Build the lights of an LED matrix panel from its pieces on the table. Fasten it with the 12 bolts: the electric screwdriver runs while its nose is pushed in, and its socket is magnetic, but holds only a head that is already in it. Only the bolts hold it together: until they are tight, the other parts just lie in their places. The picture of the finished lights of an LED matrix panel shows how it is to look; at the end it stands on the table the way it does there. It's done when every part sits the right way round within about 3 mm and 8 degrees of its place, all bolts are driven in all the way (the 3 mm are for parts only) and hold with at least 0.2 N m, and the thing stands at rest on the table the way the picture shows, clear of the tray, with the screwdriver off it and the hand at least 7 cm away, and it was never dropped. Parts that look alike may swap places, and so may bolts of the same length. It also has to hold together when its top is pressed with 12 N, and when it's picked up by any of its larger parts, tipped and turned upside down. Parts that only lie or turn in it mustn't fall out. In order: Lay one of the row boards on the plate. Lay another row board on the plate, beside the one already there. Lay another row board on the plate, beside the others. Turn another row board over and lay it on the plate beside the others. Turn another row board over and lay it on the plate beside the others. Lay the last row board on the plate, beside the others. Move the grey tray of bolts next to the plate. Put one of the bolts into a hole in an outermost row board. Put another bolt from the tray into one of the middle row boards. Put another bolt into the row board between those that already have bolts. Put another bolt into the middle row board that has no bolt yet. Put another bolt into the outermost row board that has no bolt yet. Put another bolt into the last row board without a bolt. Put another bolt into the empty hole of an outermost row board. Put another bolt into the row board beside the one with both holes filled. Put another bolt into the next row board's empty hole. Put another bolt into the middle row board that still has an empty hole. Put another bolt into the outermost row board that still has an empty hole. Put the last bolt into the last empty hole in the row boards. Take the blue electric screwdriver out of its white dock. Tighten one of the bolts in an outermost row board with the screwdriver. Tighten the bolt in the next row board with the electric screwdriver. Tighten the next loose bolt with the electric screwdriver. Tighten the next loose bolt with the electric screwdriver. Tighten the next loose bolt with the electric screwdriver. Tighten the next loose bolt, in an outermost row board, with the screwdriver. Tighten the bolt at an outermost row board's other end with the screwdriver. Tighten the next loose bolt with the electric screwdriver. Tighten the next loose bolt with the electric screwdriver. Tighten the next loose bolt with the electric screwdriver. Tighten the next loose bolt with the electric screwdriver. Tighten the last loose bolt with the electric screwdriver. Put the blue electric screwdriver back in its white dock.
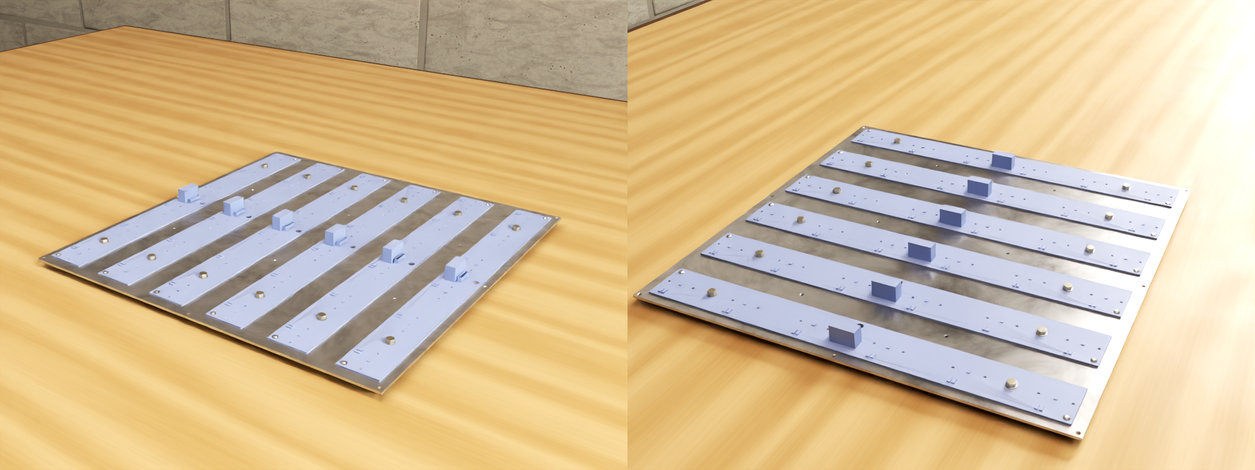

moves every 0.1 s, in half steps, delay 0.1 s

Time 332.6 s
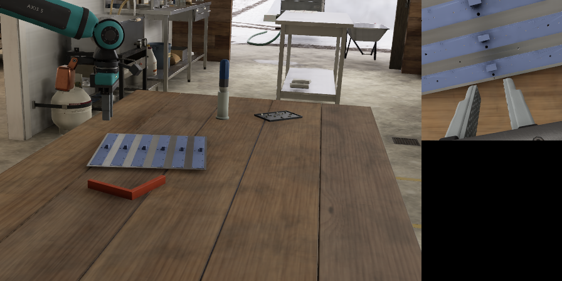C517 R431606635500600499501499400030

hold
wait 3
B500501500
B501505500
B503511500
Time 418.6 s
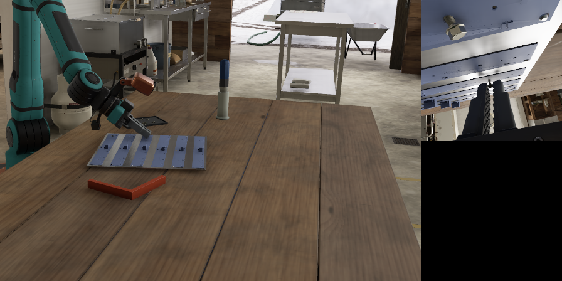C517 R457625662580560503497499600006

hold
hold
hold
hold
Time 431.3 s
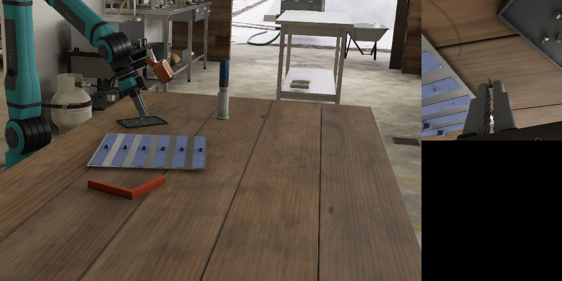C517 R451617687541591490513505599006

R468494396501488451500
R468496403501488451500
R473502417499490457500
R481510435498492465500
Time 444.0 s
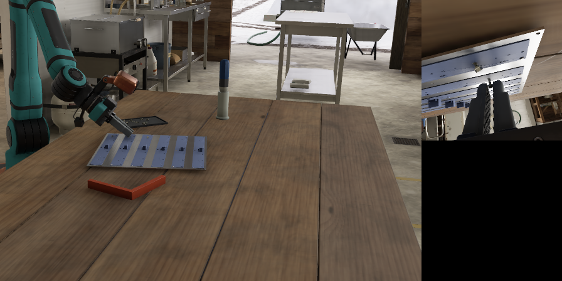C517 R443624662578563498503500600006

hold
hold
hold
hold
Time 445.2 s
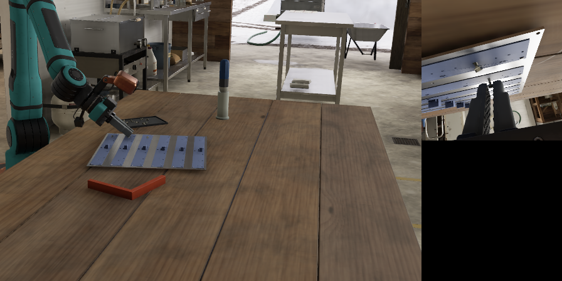C517 R443624662578563498503499600006

R500502500
hold
hold
hold
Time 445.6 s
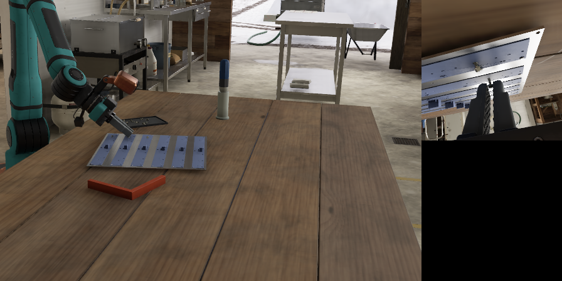C517 R443624662578563499503499600006

hold
R497504501
hold
hold
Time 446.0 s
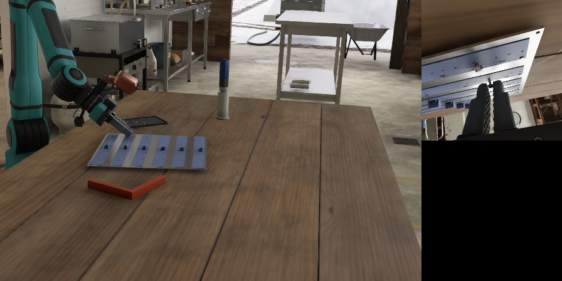C517 R443624662578563498503499600006

R497506501
hold
hold
hold
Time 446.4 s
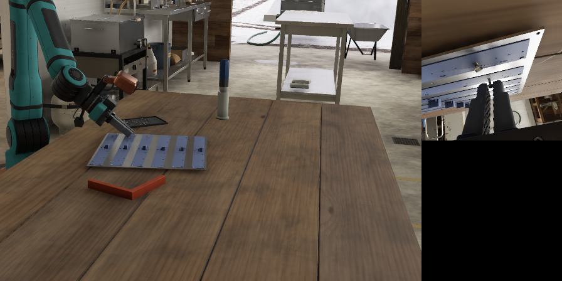C517 R443624662578563498503499600006

hold
hold
hold
hold
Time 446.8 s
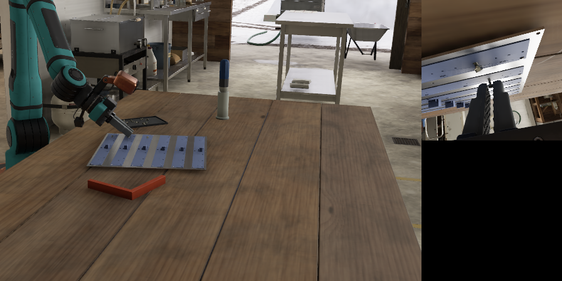C517 R443624662578563498503499600006

hold
hold
hold
hold
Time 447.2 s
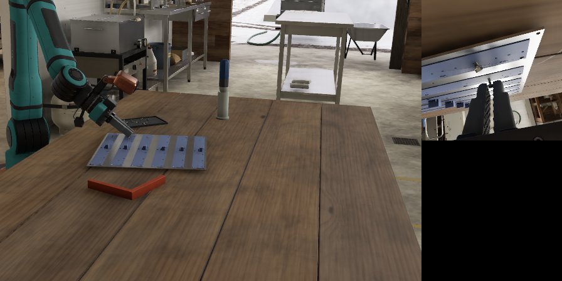C517 R443624662578563498503499600006

hold
hold
hold
hold
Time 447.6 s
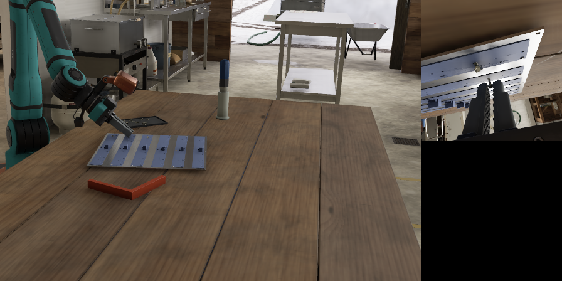C517 R443624662578563498503499600006

hold
R497504501
R497500501
R497496501500500504500
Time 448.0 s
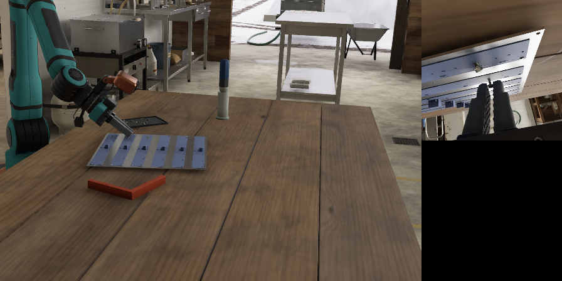C517 R443624662578563498503499600006

R499490502
R500486504500500504500
hold
hold
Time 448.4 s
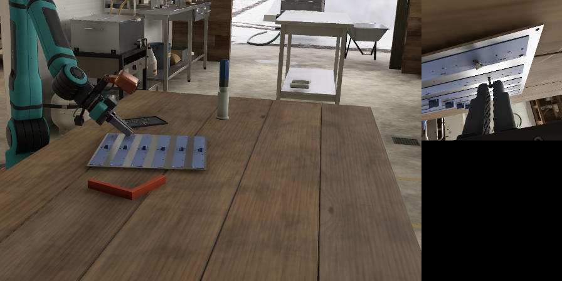C517 R443624662577564498503499600006

hold
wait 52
R497498501
R497500501499500497500
R498502499
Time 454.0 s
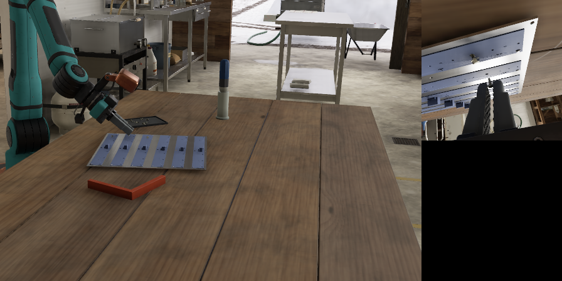C517 R443623662576565499503499600006

R498504499
R498502499499500497500
R497502501
R499502502
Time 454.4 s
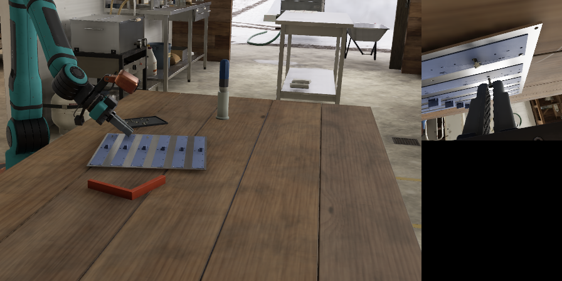C517 R443624662577564498503499600006

R499502502
hold
R501500503
hold
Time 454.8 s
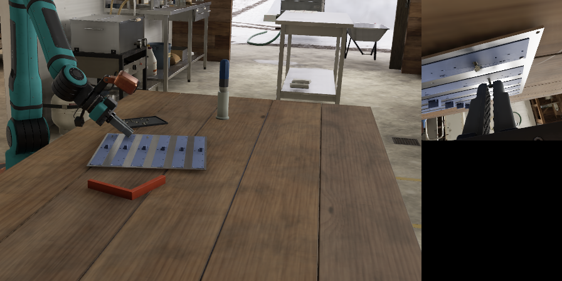C517 R443624662577563498503500600006

hold
hold
hold
hold
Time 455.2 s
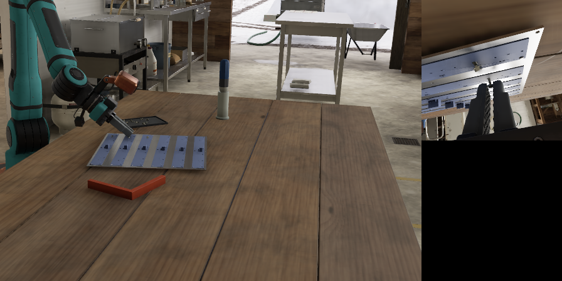C517 R444624662577563498503500600006

hold
R499502502
hold
hold
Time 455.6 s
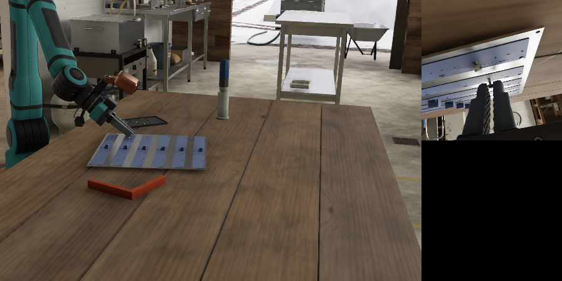C517 R444625662577563498503500600006

hold
hold
hold
hold
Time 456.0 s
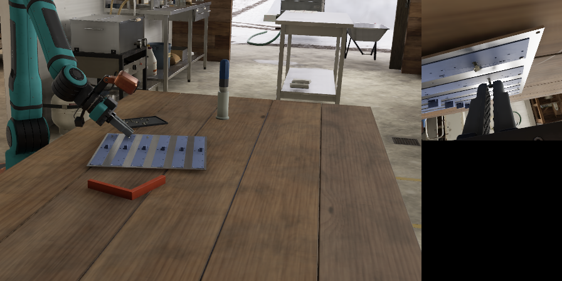C517 R444624662578563498503500600006

hold
hold
hold
hold
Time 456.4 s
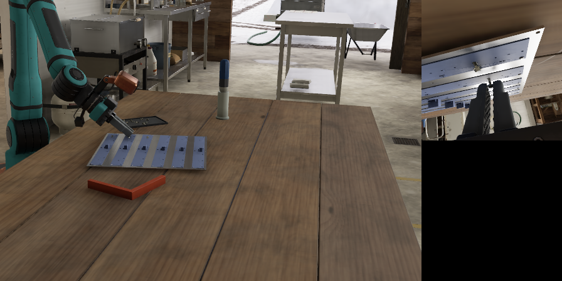C517 R444624662578563498503500600006

hold
hold
hold
R500500500
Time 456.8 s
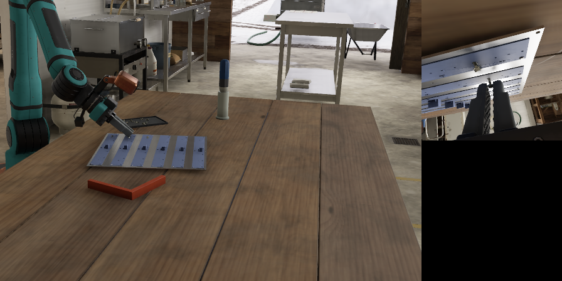C517 R444624662578563498503500600006

hold
hold
R498500499
hold
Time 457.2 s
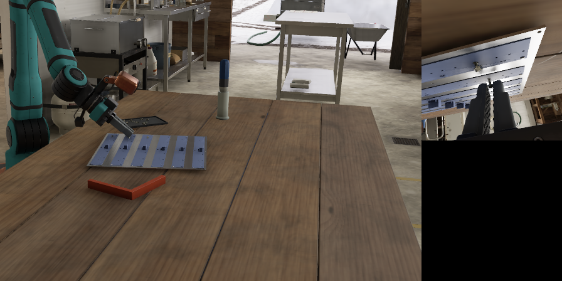C517 R444625662577563498503500600006

hold
R499500502
hold
R501498503
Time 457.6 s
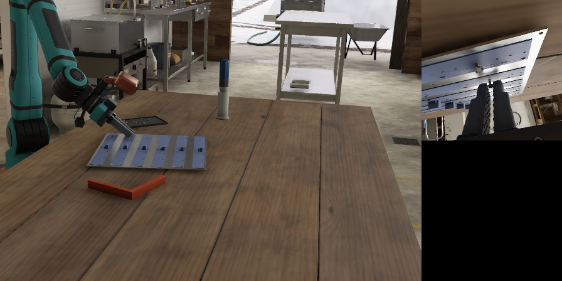C517 R444625661577563498503500600006

R499498502
hold
R497500501
hold
hold
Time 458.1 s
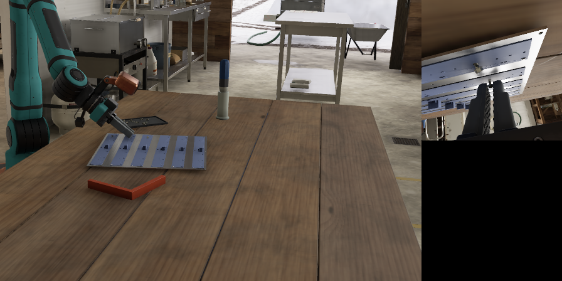C517 R444625661577563498503500600006

hold
hold
hold
hold
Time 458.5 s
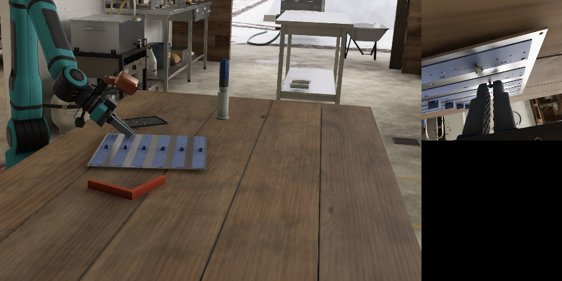C517 R444625661578563498503500600006

hold
hold
hold
hold
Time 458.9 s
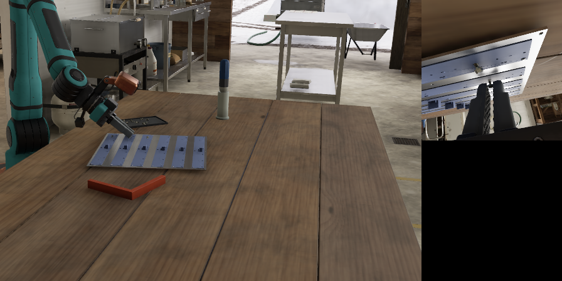C517 R444625661578563498503500600006

hold
hold
hold
hold
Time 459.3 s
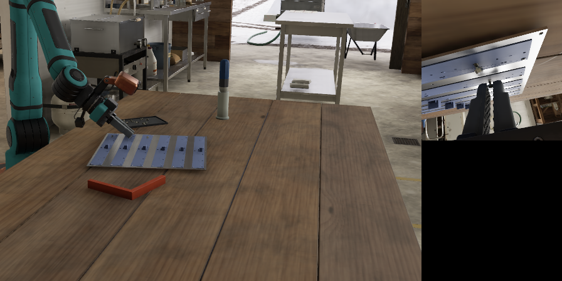C517 R444625661578563498503500600006

hold
hold
hold
hold
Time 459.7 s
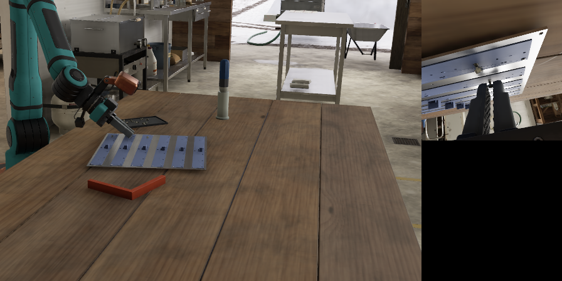C517 R444625661578563498503500600006

hold
hold
hold
hold
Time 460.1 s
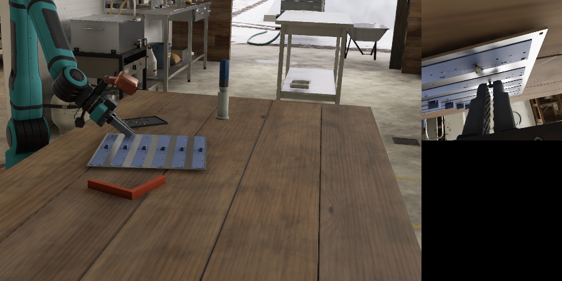C517 R444625661578563498503500600006

hold
hold
hold
hold
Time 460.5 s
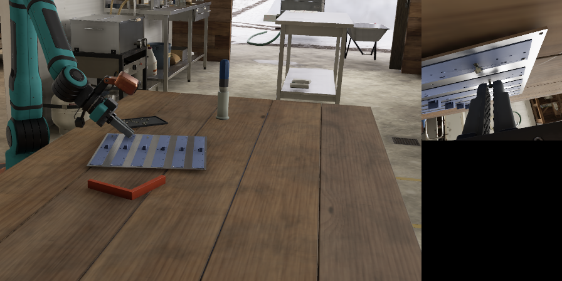C517 R444625661578563498503500600006

hold
hold
hold
hold
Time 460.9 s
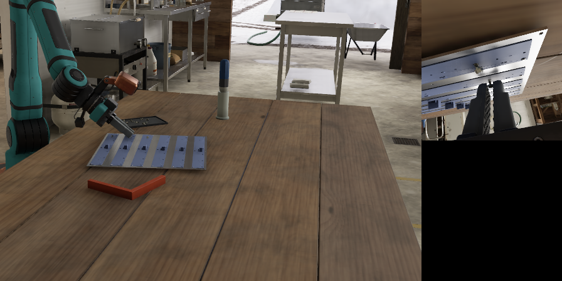C517 R444625661578563498503500600006

hold
hold
hold
hold
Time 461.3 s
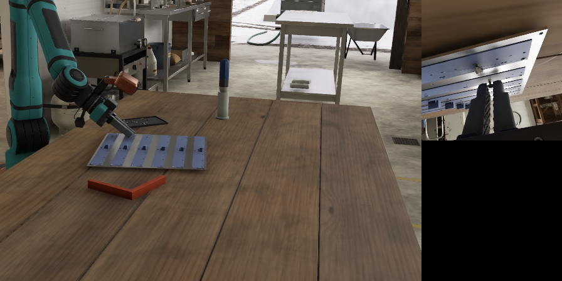C517 R444625661578563498503500600006

hold
hold
hold
hold
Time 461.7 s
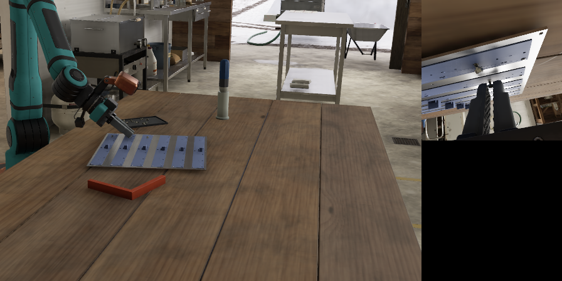C517 R444625661578563498503500600006

hold
hold
hold
hold
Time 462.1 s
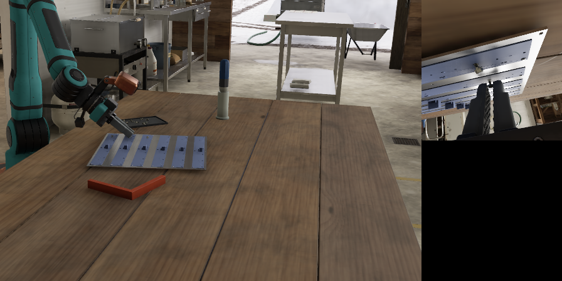C517 R444625661578563498503500600006

hold
hold
hold
hold
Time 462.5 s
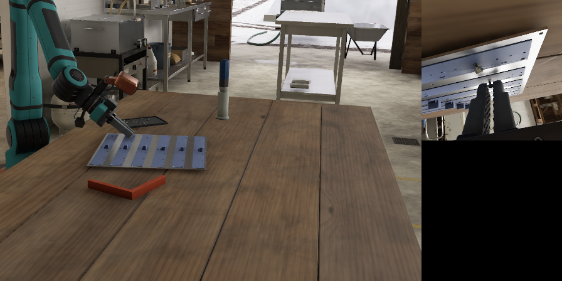C517 R444625661578563498503500600006

hold
hold
R499500502500500500509
hold
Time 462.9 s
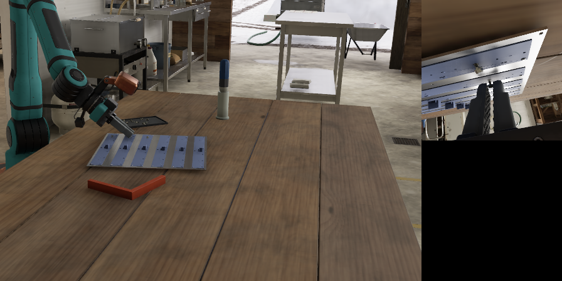C517 R444625661578563498503500600006

R499500502500500500515
R499498502500500500504
R497496501
hold
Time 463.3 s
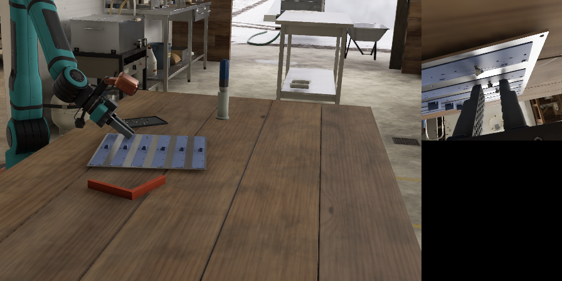C517 R444625661578563498503499600020

R497490501
R497474503
R498456506499500502500
R500448511500500504500
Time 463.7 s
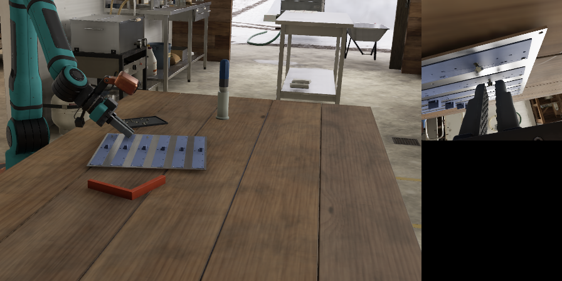C517 R444625661578563498503499600011

R503454520501500509500
R508472541500498517500
R510488564500496528500
R512500588501496537500
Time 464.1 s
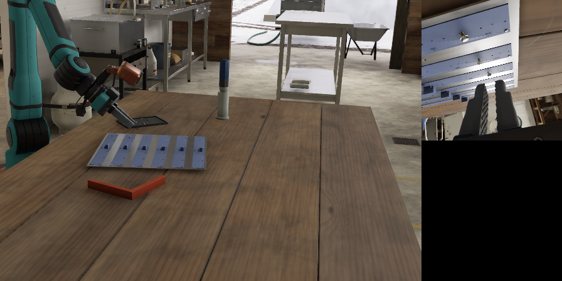C517 R444618664575567499503499600011

R512504600502494541500
R511504609500494545500
R511506609500494545500
R511504609498494546500
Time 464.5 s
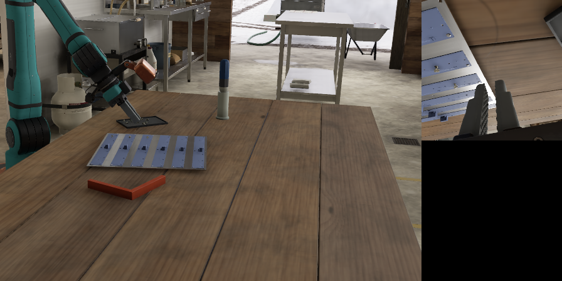C517 R447618679558581501500499600011

R512504607498494546500
R510502606498494546500
R508502605498496546500
R505502606498496546500
